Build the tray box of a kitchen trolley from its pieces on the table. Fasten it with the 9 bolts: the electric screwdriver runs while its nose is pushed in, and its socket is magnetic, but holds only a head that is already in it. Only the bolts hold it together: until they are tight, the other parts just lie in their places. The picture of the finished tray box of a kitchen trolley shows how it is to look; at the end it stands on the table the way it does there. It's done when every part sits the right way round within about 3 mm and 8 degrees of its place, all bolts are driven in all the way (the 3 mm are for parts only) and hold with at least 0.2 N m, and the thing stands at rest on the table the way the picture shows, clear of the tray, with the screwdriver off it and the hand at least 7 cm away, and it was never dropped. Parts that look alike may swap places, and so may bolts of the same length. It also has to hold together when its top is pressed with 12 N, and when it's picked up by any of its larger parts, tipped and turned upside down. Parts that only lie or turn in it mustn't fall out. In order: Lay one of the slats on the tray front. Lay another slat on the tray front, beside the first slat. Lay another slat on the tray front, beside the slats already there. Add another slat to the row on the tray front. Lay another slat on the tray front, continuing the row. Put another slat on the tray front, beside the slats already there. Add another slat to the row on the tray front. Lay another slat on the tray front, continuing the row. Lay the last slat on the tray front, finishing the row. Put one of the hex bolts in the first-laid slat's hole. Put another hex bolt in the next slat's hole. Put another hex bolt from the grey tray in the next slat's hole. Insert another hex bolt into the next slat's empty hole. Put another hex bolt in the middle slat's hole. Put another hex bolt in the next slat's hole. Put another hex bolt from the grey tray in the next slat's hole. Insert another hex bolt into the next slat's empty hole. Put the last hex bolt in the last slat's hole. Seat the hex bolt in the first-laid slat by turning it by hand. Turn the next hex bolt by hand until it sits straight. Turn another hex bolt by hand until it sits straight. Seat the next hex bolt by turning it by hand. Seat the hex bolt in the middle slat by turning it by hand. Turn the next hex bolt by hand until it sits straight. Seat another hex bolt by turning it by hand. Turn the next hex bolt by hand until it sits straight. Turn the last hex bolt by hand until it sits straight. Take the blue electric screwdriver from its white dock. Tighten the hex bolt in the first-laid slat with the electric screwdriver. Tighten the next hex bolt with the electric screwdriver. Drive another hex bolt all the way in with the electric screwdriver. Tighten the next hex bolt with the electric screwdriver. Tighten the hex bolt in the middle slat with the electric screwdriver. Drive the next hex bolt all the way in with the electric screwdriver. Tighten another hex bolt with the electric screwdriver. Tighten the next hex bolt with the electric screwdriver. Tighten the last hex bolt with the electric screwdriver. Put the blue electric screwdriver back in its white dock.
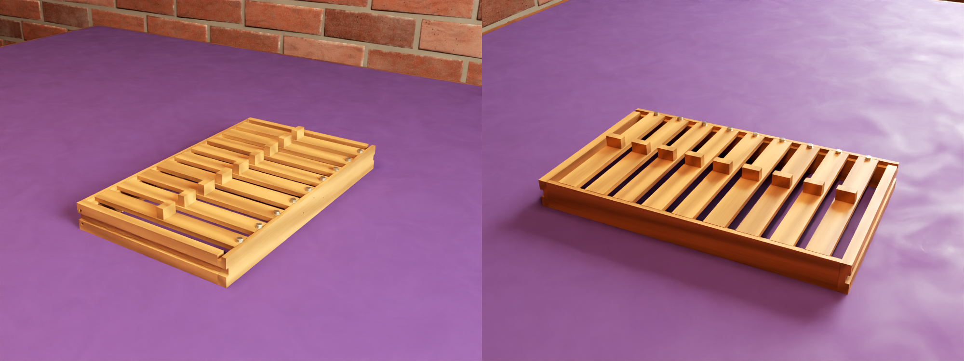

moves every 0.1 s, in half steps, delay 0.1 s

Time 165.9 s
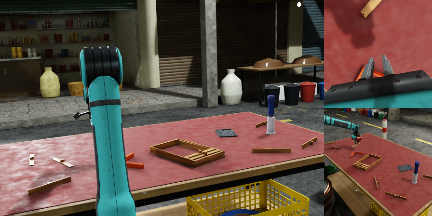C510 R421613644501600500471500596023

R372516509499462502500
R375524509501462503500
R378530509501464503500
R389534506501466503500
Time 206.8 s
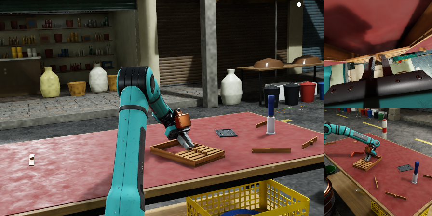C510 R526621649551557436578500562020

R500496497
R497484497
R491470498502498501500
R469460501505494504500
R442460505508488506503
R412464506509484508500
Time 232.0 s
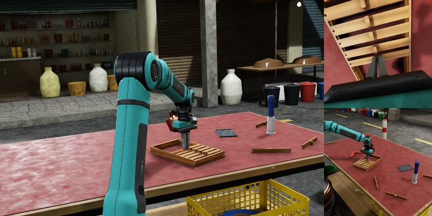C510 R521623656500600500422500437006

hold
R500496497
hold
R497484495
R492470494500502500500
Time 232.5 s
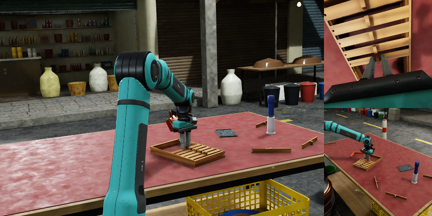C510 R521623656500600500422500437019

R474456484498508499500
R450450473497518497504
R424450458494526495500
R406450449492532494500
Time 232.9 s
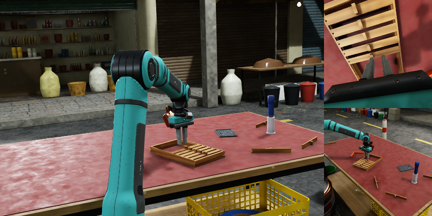C510 R515616653501600498418500443023

R397456441490536493500
R392460438489540496500
R388466437488540496500
R388470437488540497500
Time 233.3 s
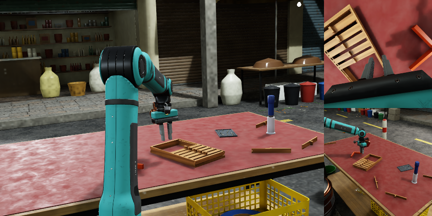C510 R497609642504600491407501463023

R385476436488540498500
R384480434488542498500
R384486434487542501500
R383490434488542502500
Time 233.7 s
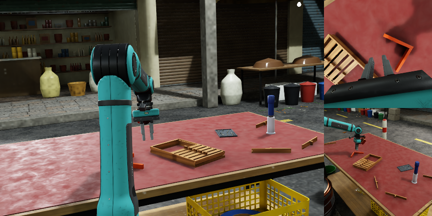C510 R479605633503599484401501484023

R384494434486542503500
R384498434486542502500
R386500434486542502500
R383500435486540503500
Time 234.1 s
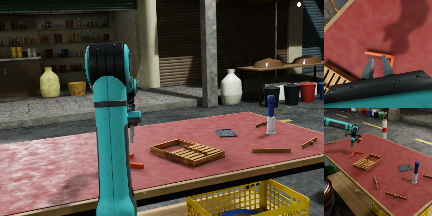C510 R456604620498597475401501513023

R382500436487540506500
R381500437487542507500
R384502436488542508500
R383500436490542508500
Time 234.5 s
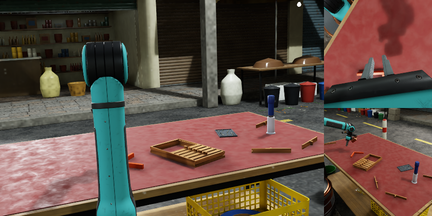C510 R435605609488594469407501537023

R384500435489542509500
R384500436489542510500
R385504436489542509500
R385504439491542511500
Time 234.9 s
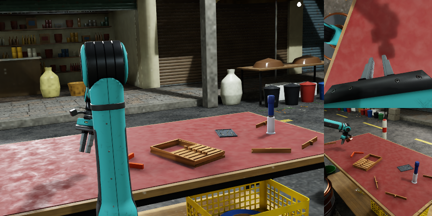C510 R415605597477592467420501560023

R383506437492542512500
R381506437492542512500
R382508435493542513500
R383512437491542513500
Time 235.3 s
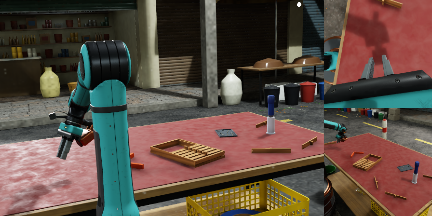C510 R396606588465589470435501576023

R385516436492542514500
R387524438494542513500
R388528439497540514500
R389532440498540514500
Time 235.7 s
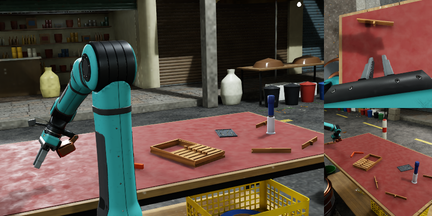C510 R373610575451584477459501591023

R392536443498538514500
R394540445497538514500
R402542450498536514500
R409542456499532512500
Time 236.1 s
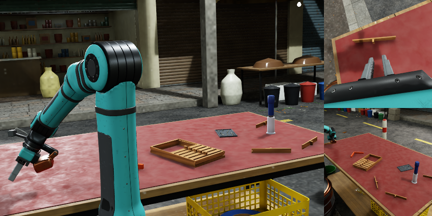C510 R356616566442581487479500598023

R430538469500522510500
R450532481501514506500
R473520492
R488508497
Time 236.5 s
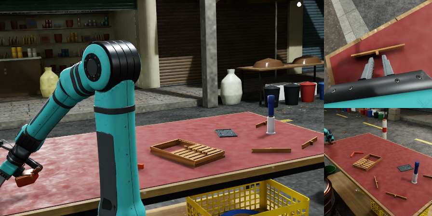C510 R342625559437577497495500600023

R496500500
hold
hold
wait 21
R496506498
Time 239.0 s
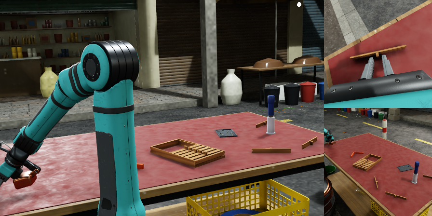C510 R341625559436577497495500600023

R492514500
R488518499
R488516499
R492510498
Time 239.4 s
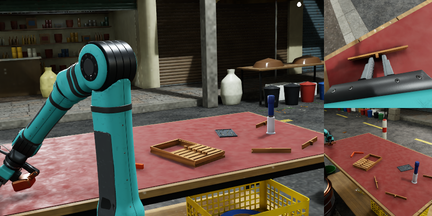C510 R339628559436577497495500600023

R496504498
hold
R500498498
R500498498500500500476
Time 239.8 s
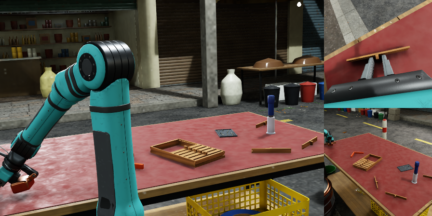C510 R338629559436577497495500600023

hold
hold
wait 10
R502492500
R504478500
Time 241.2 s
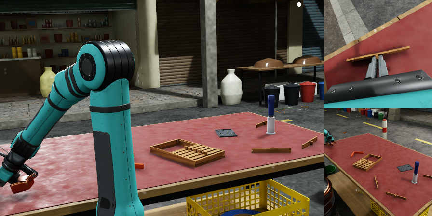C510 R338629559436577497495500600006

R514464505500496498500
R539458520500486492500
R566464535501476484500
R590474551504470478500
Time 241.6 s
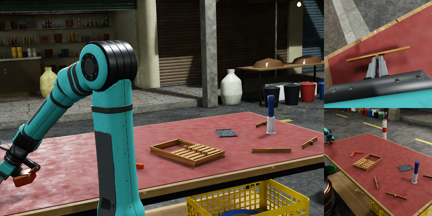C510 R342624561439579494491500600006

R604484559505466472500
R613490564507462471500
R615494564509460469500
R615494564510460472500
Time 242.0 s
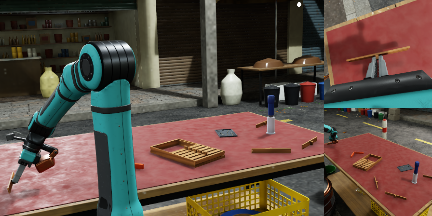C510 R360621572453587485469500595006

R616494563512460472500
R617492563514460473500
R618494564516460472500
R617494566518460473500
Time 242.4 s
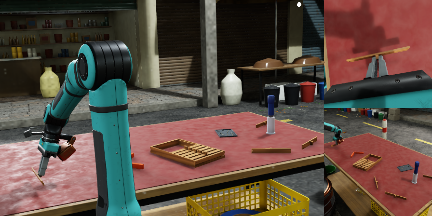C510 R380620583472594483447499585006

R617494566520460475500
R617494564521460476500
R616492564523460477500
R616492564524460479500
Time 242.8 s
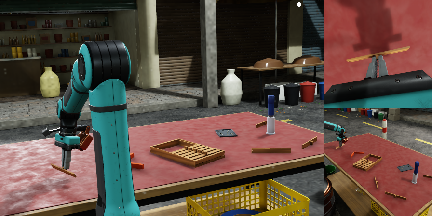C510 R401619595489599490428499569006

R615492566524460481500
R615494565526460485500
R615494564527460486500
R617494565529458487500
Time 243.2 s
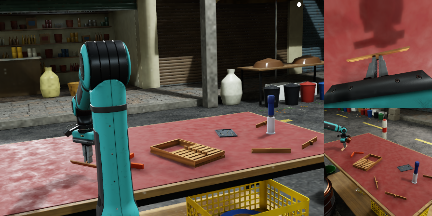C510 R421618607500600503413498549006

R616492566529458487500
R614492565530460489500
R613490565531460491500
R615492564529460493500
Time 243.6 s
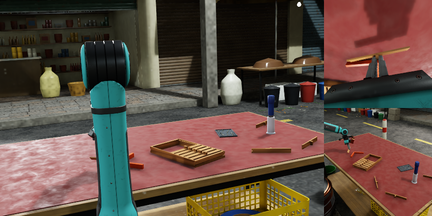C510 R442617619503598521403498526006

R615494564530460495500
R615494562530460497500
R615494563532460499500
R616492564532460501500
